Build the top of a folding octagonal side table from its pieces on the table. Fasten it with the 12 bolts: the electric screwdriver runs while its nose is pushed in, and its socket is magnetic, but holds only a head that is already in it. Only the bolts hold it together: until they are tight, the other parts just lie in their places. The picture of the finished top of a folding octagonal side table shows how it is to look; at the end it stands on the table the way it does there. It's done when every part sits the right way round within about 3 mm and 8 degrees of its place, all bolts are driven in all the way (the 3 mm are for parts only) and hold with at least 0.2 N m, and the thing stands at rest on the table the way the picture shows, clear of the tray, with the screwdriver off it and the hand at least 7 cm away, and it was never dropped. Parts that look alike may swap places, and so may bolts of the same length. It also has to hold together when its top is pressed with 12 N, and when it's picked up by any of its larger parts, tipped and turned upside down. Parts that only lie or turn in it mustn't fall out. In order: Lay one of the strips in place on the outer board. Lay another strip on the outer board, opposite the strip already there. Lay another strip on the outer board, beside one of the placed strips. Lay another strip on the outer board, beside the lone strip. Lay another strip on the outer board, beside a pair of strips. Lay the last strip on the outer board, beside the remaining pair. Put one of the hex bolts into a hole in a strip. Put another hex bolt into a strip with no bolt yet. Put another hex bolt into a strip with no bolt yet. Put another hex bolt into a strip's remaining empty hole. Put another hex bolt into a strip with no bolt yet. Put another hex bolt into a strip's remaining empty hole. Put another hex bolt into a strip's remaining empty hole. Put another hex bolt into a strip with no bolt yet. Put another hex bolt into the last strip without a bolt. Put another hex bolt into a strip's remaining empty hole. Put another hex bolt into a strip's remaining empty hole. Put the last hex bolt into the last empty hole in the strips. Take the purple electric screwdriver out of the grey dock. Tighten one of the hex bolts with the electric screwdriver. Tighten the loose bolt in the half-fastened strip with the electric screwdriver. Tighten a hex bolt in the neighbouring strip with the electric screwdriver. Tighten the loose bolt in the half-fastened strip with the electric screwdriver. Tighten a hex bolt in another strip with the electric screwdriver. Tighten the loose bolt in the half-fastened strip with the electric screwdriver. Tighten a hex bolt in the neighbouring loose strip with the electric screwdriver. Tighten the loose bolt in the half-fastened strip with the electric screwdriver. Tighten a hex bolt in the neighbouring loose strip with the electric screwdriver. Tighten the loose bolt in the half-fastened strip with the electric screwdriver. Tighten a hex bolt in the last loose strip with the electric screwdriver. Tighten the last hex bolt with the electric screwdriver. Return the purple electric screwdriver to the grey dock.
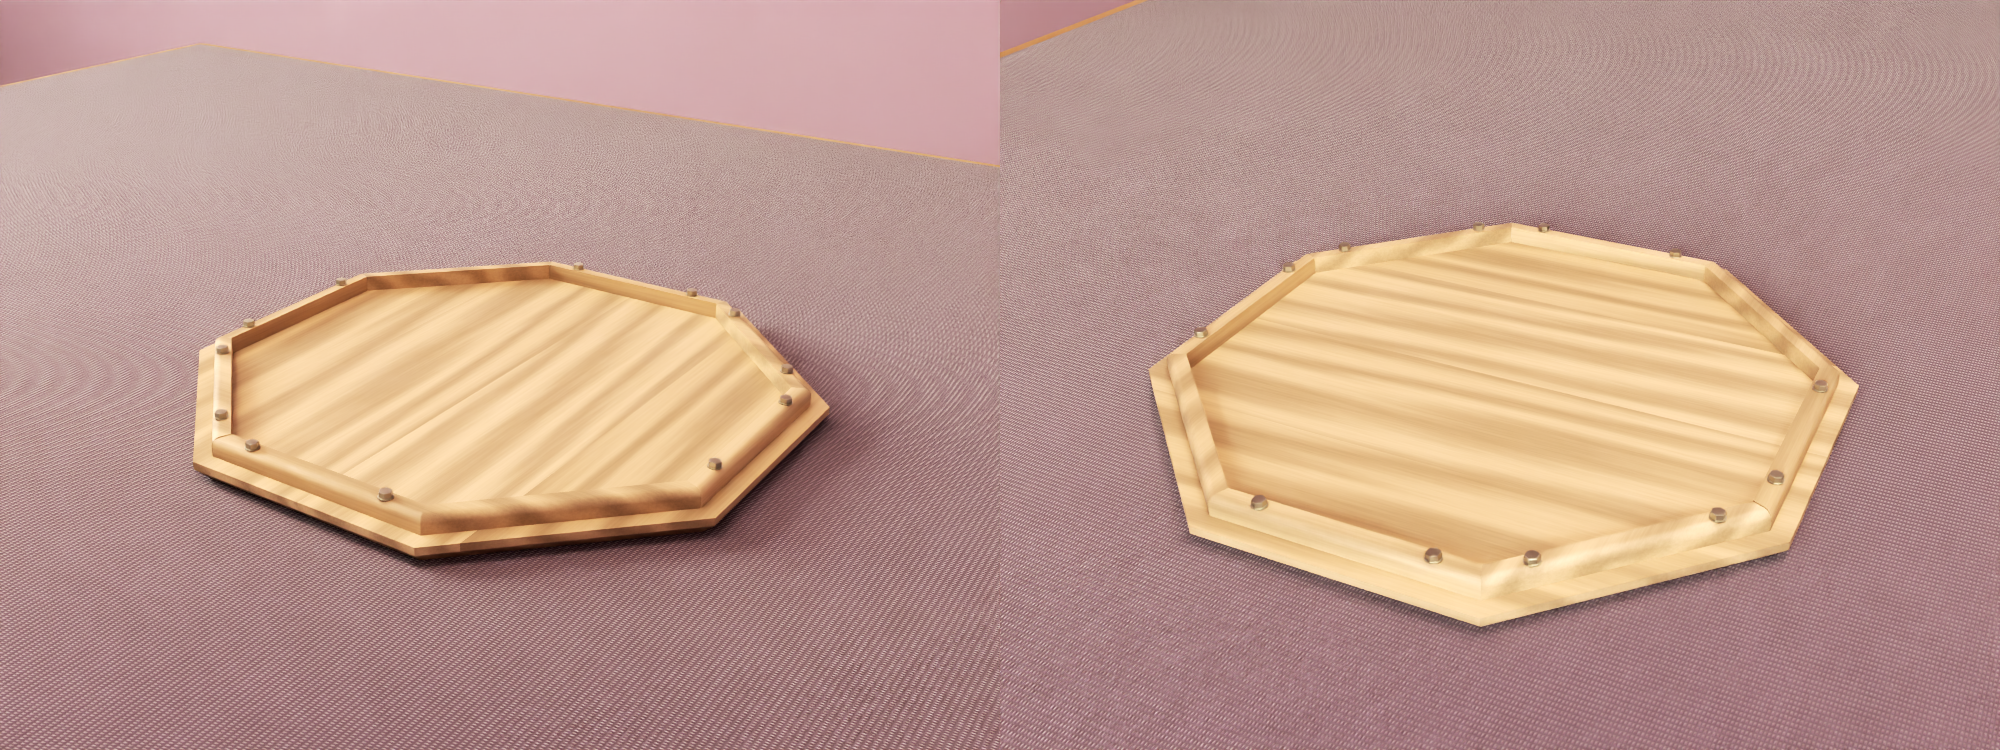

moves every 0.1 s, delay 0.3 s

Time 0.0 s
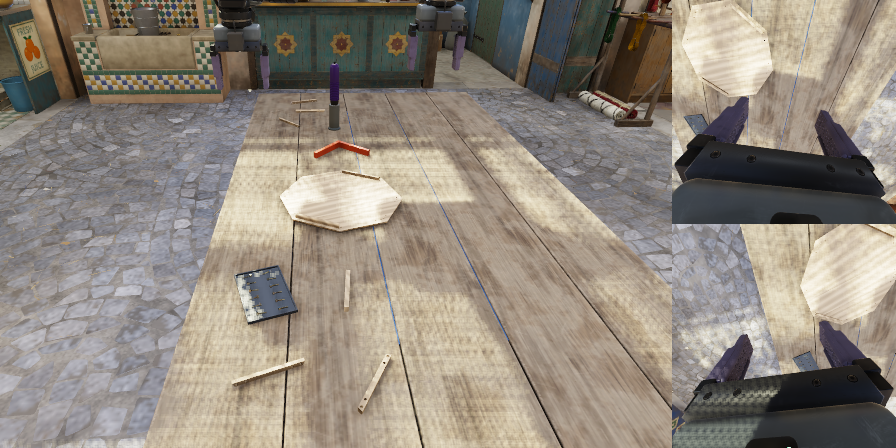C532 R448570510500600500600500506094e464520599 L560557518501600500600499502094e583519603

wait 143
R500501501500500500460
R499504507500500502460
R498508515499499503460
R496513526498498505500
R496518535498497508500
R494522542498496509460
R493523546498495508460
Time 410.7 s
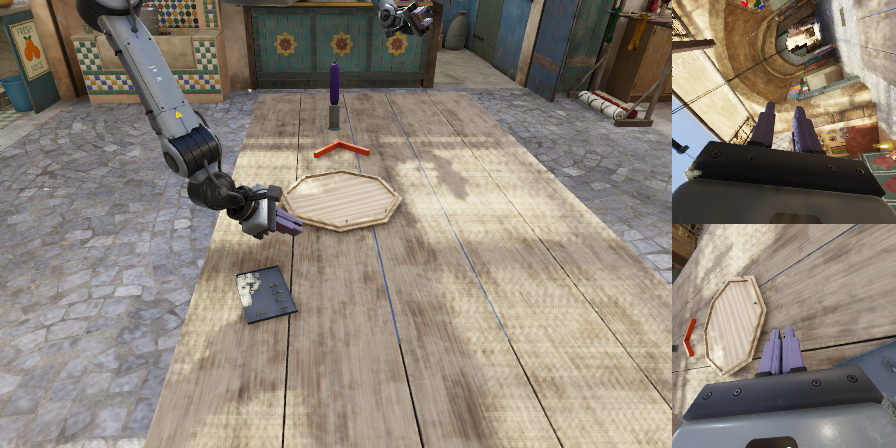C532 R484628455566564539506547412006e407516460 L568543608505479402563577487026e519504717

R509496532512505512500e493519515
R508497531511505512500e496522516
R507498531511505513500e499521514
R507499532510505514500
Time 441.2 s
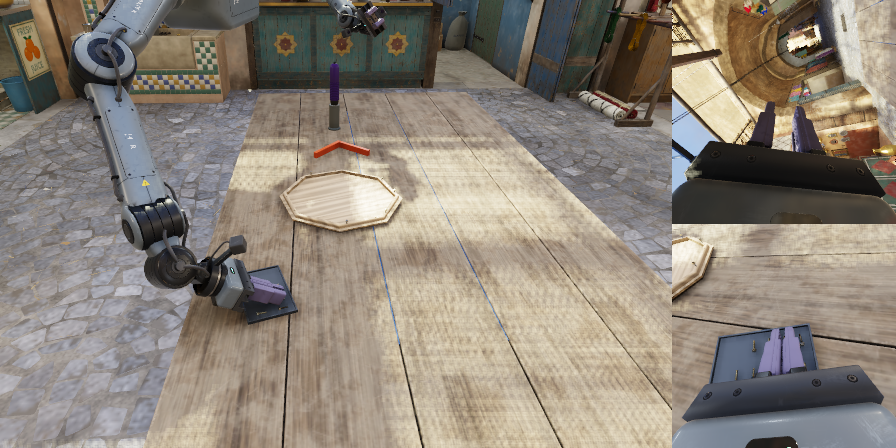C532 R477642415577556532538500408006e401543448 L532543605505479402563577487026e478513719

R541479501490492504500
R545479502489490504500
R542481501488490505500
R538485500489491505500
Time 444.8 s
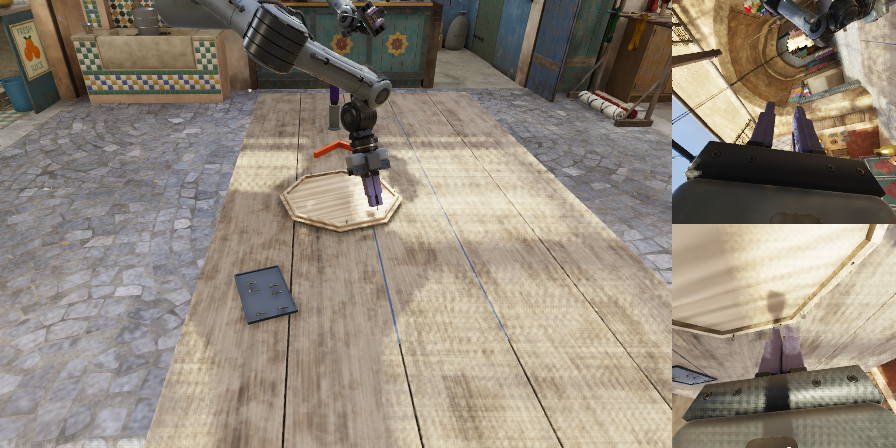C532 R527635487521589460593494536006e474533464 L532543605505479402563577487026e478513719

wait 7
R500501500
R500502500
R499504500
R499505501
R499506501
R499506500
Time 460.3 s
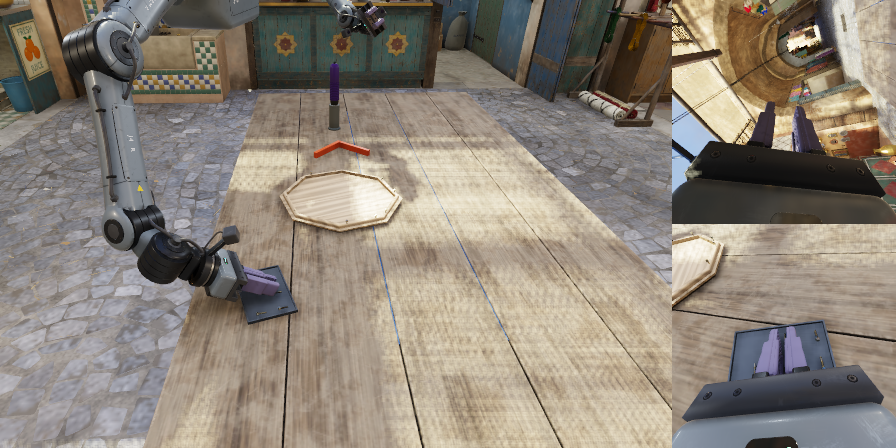C532 R474640420576556532540499408010e406536444 L532543605505479402563577487026e478513719

R500503500
R499503500
R500503500
hold
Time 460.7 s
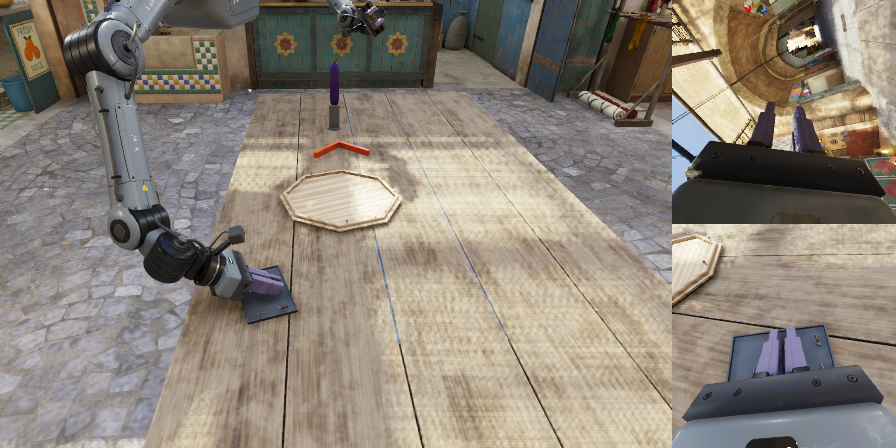C532 R475641420576556532539499408010e406537444 L532543605505479402563577487026e478513719

R501502501
R500503501
hold
R499504501
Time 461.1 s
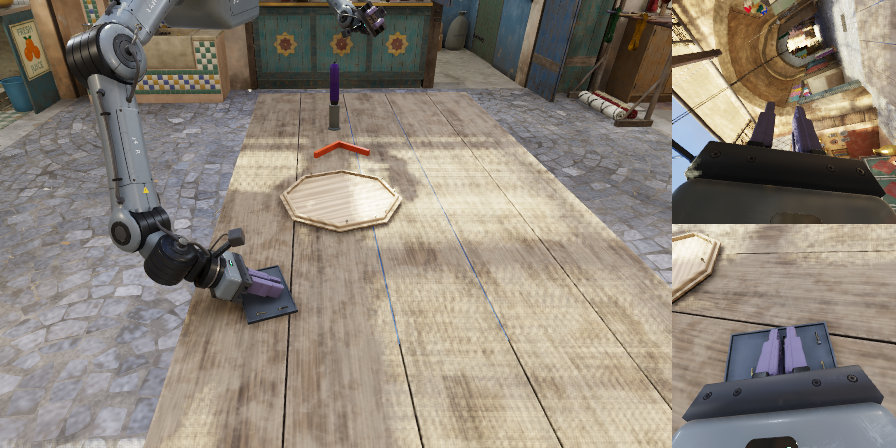C532 R475642420576556532539499408010e406538445 L532543605505479402563577487026e478513719

R499505501
R499500501500500500500
hold
hold
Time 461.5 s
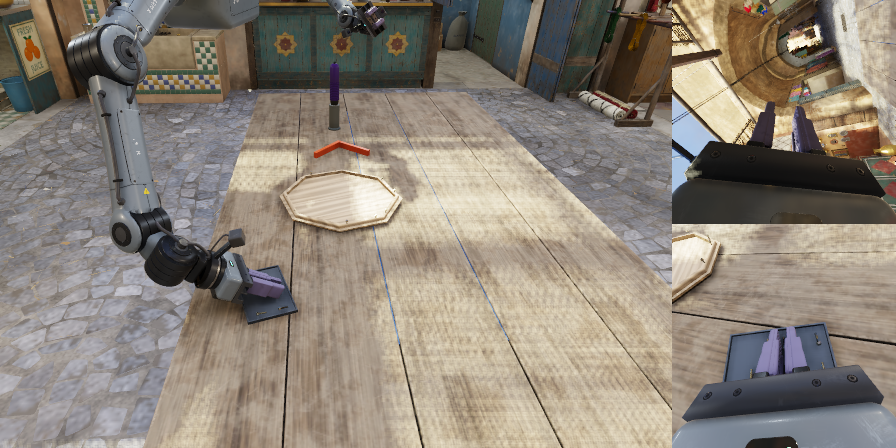C532 R476643420576556532539499408010e407539445 L532543605505479402563577487026e478513719

hold
hold
hold
hold
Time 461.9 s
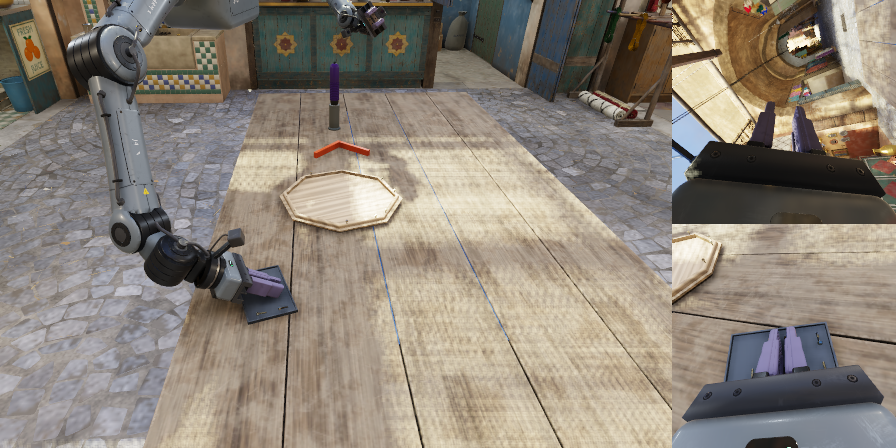C532 R475642421577556532539499408010e406539445 L532543605505479402563577487026e478513719

R500501500
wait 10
R499501501
hold
R499501500
R499501500500500501490
hold
R500501501500500500500
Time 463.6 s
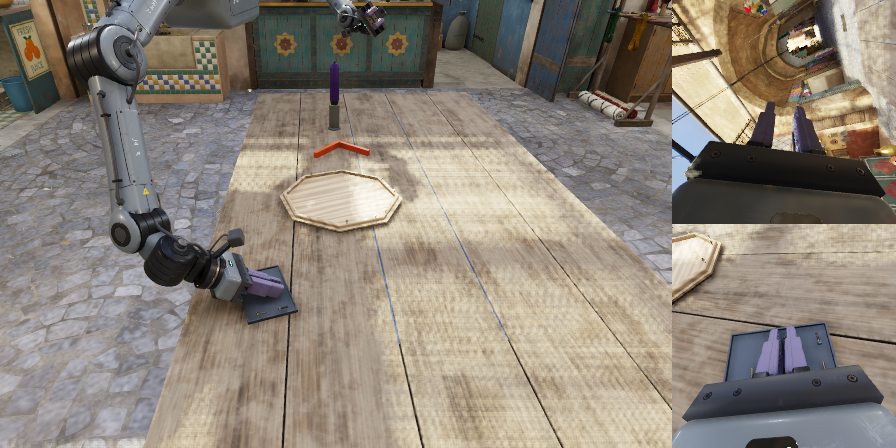C532 R475642421577556532539499408010e406539445 L532543605505479402563577487026e478513719

R500501501
hold
hold
hold
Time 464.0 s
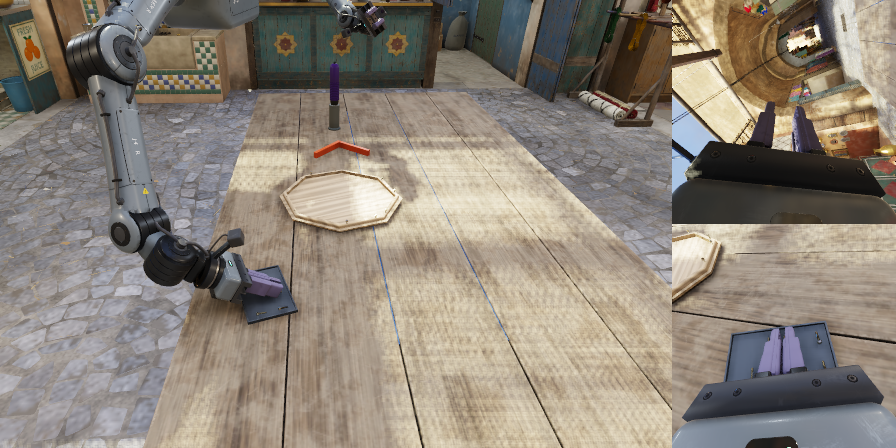C532 R475643421576556532539499408006e406538445 L532543605505479402563577487026e478513719

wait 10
R500499500
R501496500
R502490501501501500500
R503485504503502501500
R506484508506504503500
R510486514510507504500
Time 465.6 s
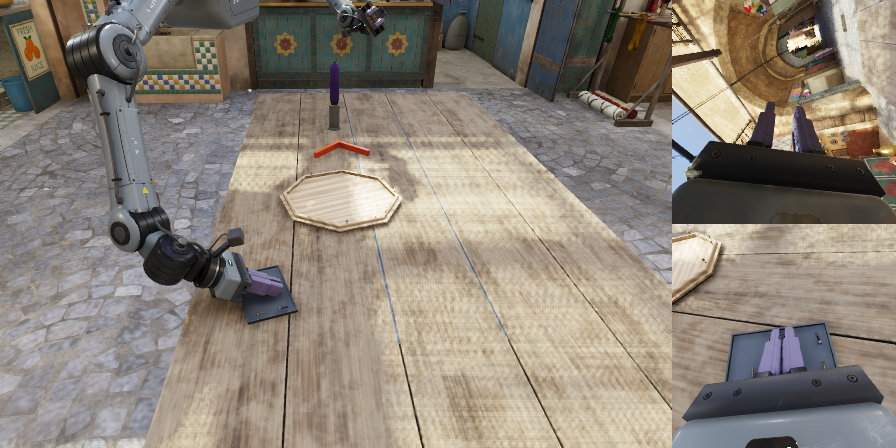C532 R475642421576556532539499408006e406537445 L532543605505479402563577487026e478513719

R514488518513508505500
R516489520514509506500
R517490521514509507500
R517491522514508507500
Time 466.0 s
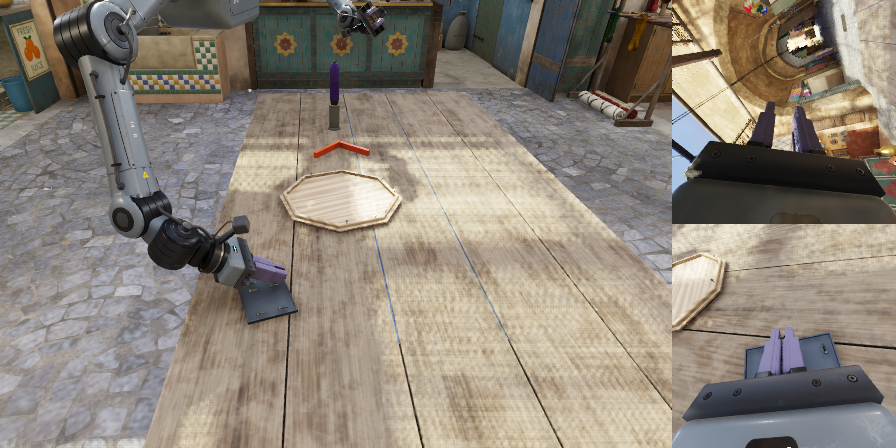C532 R478635424576556532533509406006e406528441 L532543605505479402563577487026e478513719

R517491524514508507500
R516492525515508508500
R516492527515508508500
R517492528514508508500
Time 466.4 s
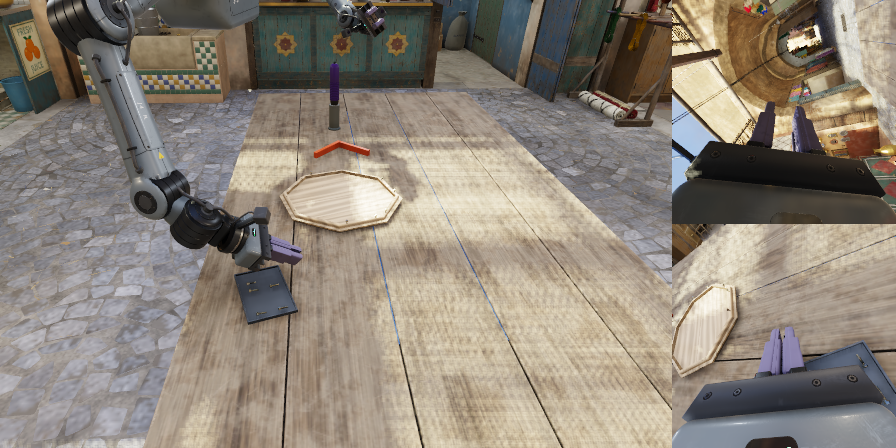C532 R485631434575557534518532407006e407521439 L532543605505479402563577487026e478513719

R517493529513508509500
R517494531514507510500
R516495532514506510500
R515496533513506510500
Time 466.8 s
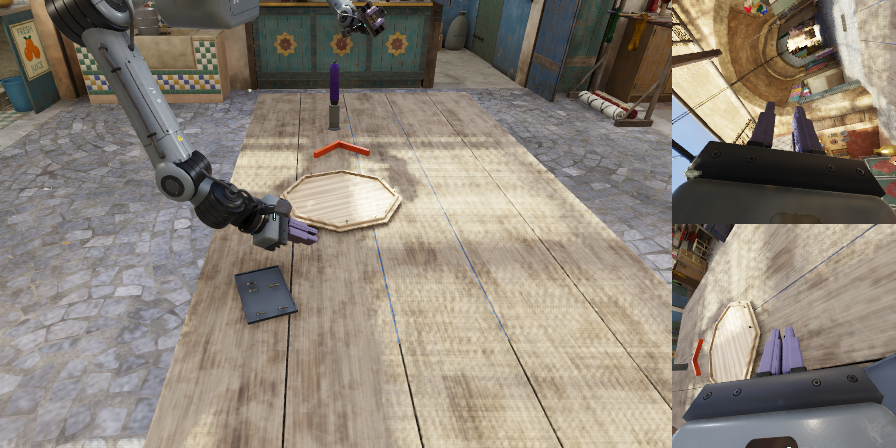C532 R493627446573558537501553416006e408517439 L532543605505479402563577487026e478513719

R515496534513507510500
R514497535513506511500
R514498537513505511500
R514499537513505512500
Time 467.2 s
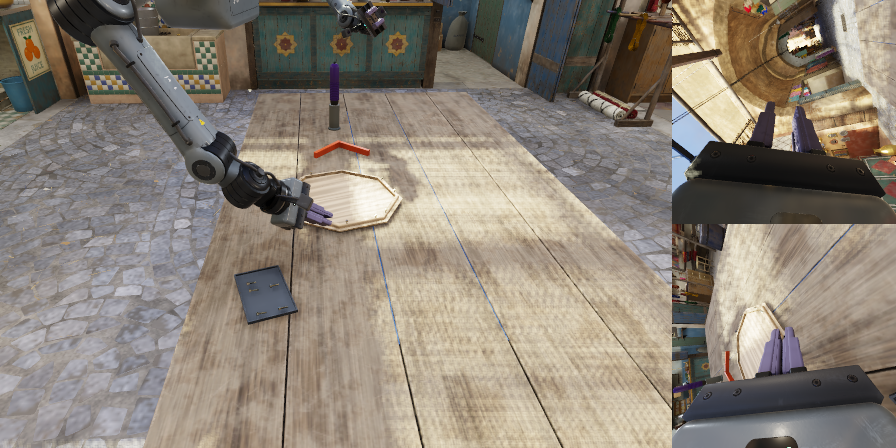C532 R500625460568560542483569429006e410517438 L532543605505479402563577487026e478513719

R514499538513505512500
R514498539512505513500
R513499540511505514500
R511500541510504514500
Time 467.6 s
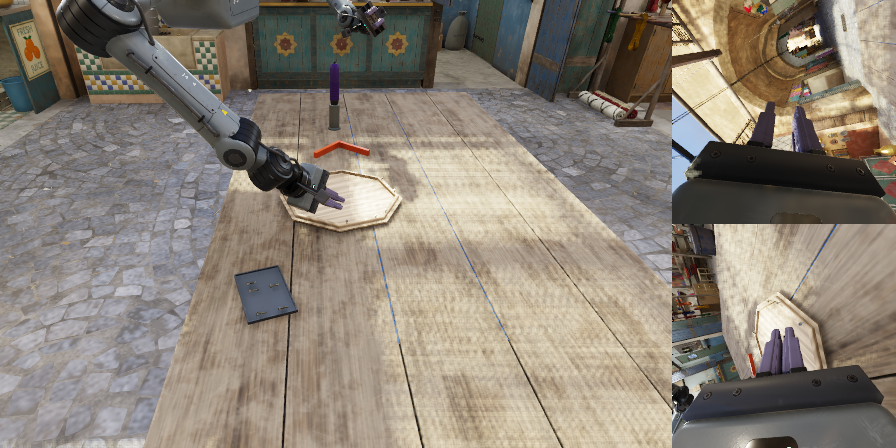C532 R506624477561562549465577447006e411522439 L532543605505479402563577487026e478513719

R509500542510503514500
R507499543510503515500
R506499543508503516500
R504500542507502516500
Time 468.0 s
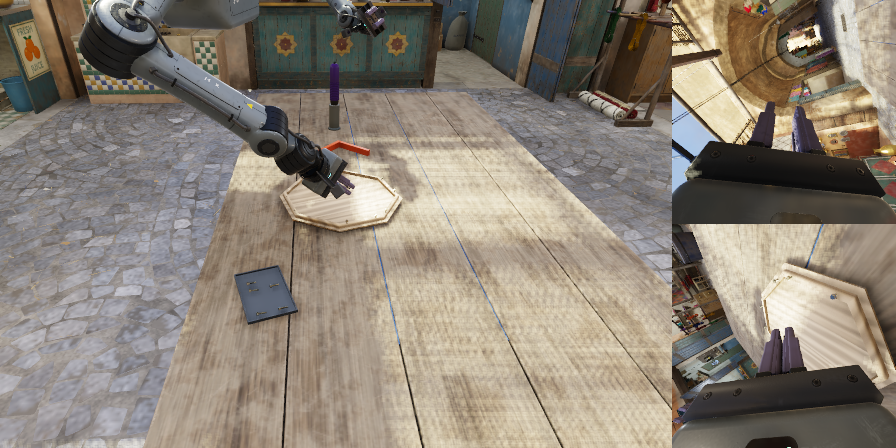C532 R512624495552565556445575464006e415531441 L532543605505479402563577487026e478513719

R502500543506502517500
R500500543505502518500
R498499543503501518500
R496501542501501518500
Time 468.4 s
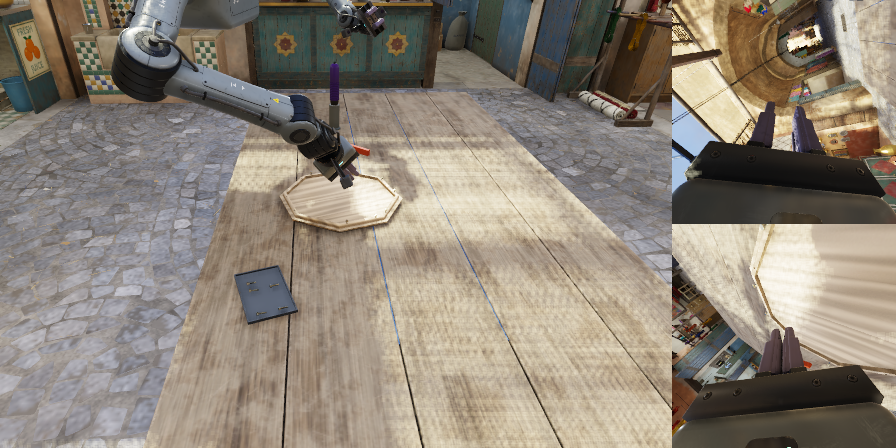C532 R514624514539568562427564476006e423541445 L532543605505479402563577487026e478513719

R494503539499500518500
R491505535497500517500
R489508531495500517500e531511520
R487511526492500516500
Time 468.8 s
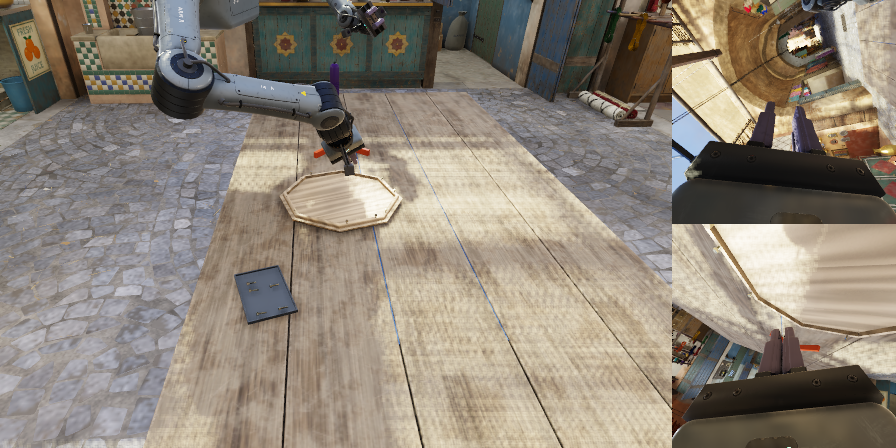C532 R513624533521573565411542481006e435551453 L532543605505479402563577487026e478513719

R487513520489500514500
R487515514488501512500
R489514508489501508500
R493510503492500505500e515500510
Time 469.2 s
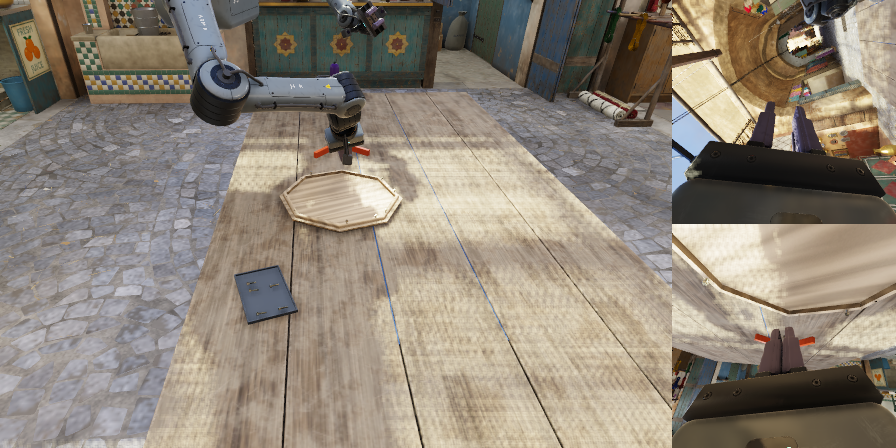C532 R508628547501581559404517479006e449557462 L532543605505479402563577487026e478513719

R496506501495500503500
R499502500497500501500e507495500
R499501501
hold
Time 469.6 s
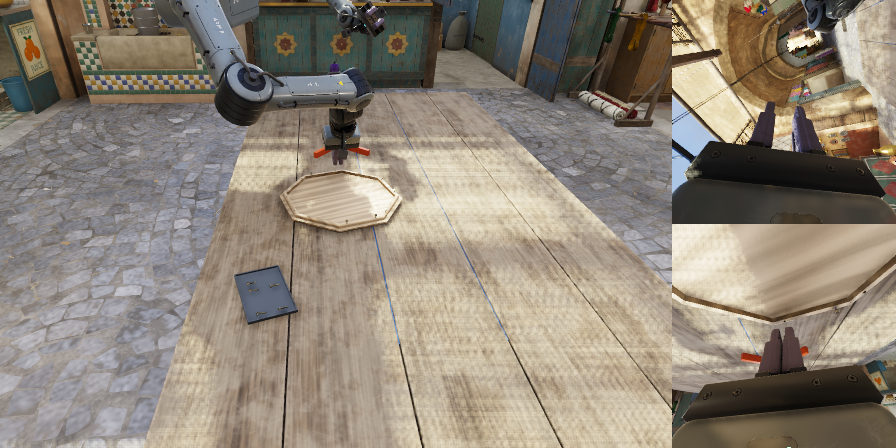C532 R503634551490588546402500479006e457559469 L532543605505479402563577487026e478513719

hold
hold
hold
hold
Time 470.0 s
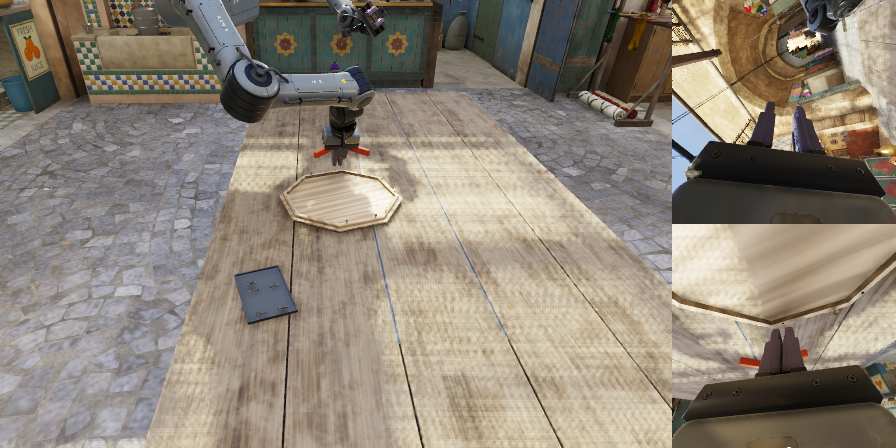C532 R503634551490589543402499479006e459558469 L532543605505479402563577487026e478513719

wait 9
R500502499
R500504499
R500506499
R500506500
R500505500
R500505500
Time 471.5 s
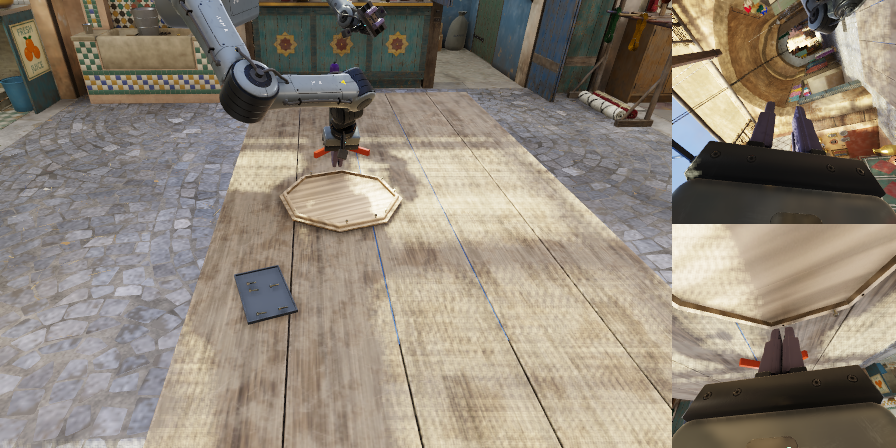C532 R503635551490589543402499479006e459558469 L532543605505479402563577487026e478513719

R501505500
R501505500
R500504500
hold
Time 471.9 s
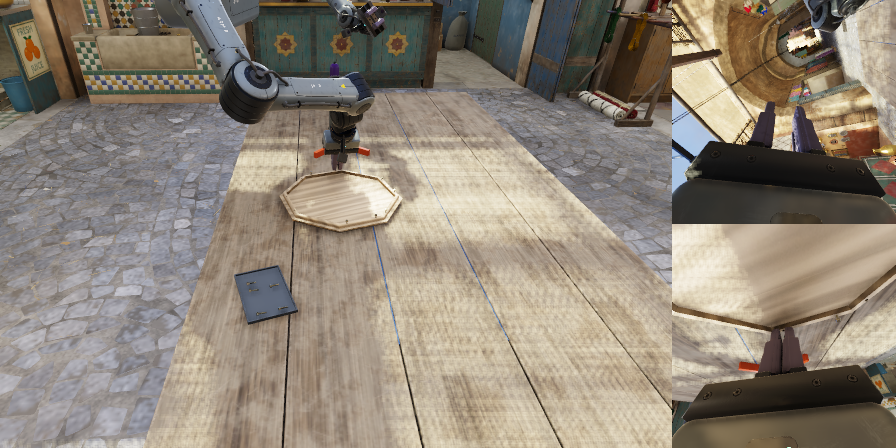C532 R503638551489589543402499479006e459559470 L532543605505479402563577487026e478513719

R500501500
R500501500
R500501500
R500501500
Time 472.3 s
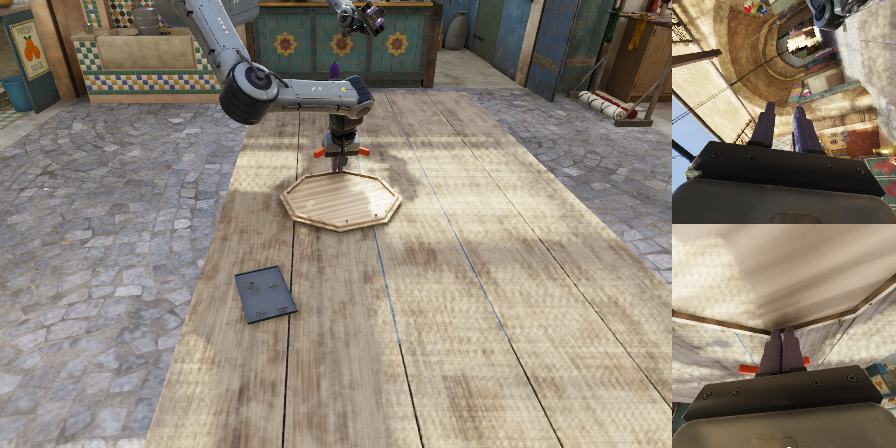C532 R503639551490589543402499479006e459559470 L532543605505479402563577487026e478513719

R500501500
R500501500
R500501500
R500500500
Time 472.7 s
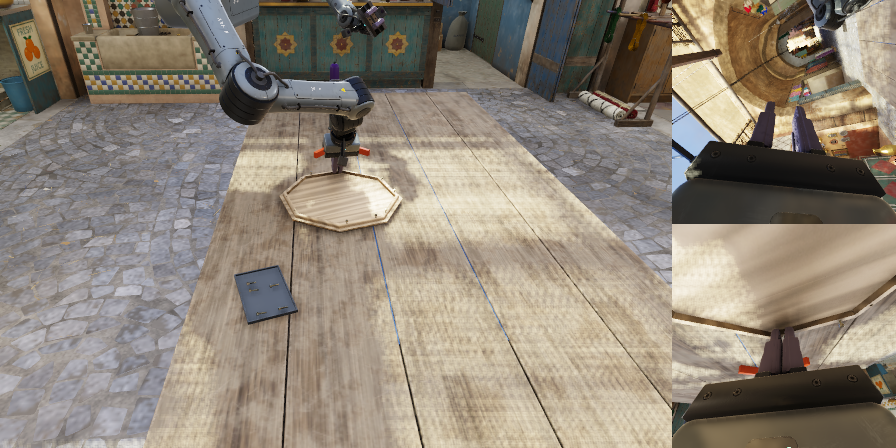C532 R503640551490589543402499479006e459560471 L532543605505479402563577487026e478513719

hold
hold
hold
hold
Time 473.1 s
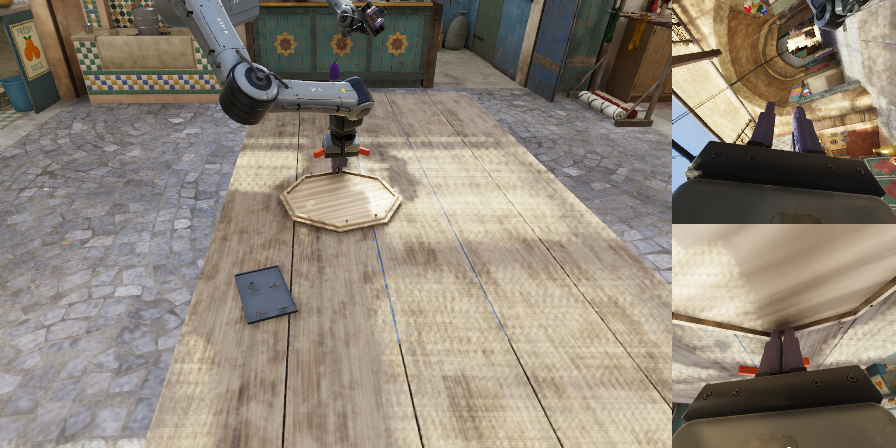C532 R503640551489589543402499479006e459560471 L532543605505479402563577487026e478513719

hold
hold
hold
hold
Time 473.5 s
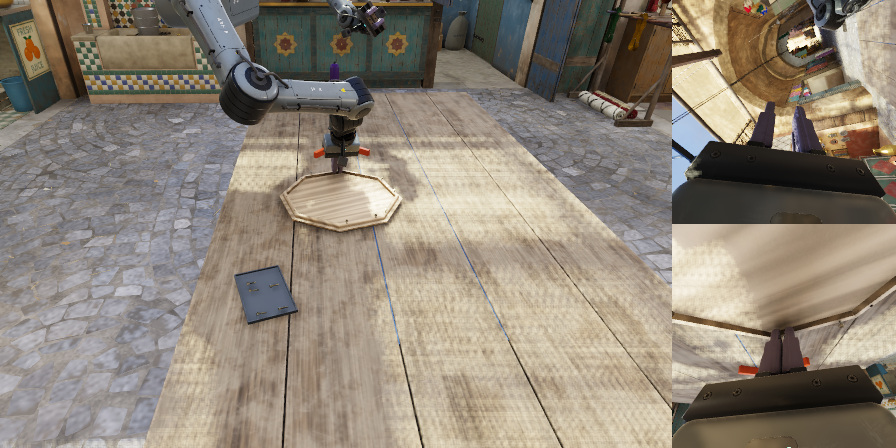C532 R503640551490589543402499479006e459560471 L532543605505479402563577487026e478513719

hold
R500501500
hold
R500501501
R500501500
hold
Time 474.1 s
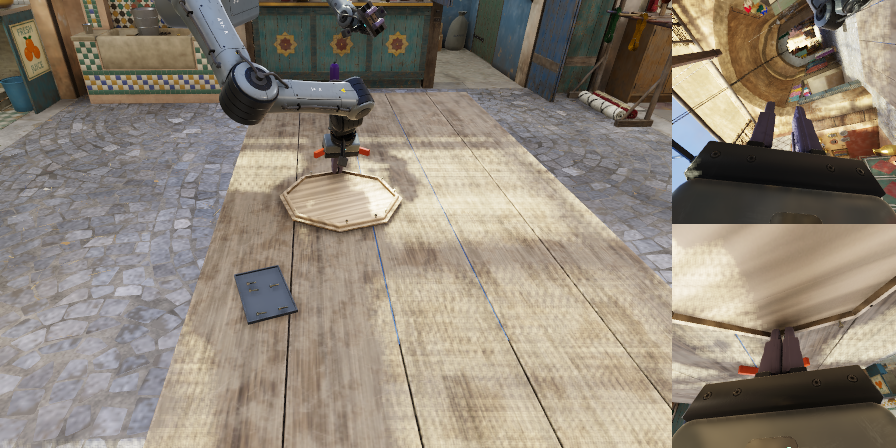C532 R503640551489589544402499479006e459560471 L532543605505479402563577487026e478513719

hold
hold
R500500501
hold
